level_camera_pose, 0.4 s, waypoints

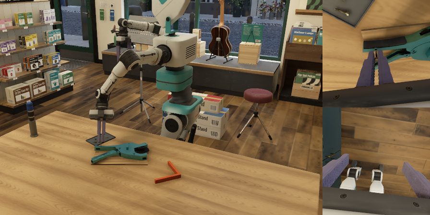R -270 533 2298, 0 100 0, 45 0 89, 128. L -319 806 1512, 3 82 -57, 100 1 6, 8. Base. Camera 868, 0 37 93, 100 -1 0
R433633824500600500545500589128 L420701628503582443600501506008 B500500500

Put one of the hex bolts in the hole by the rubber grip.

R433636824 L420704628503582443600501506000
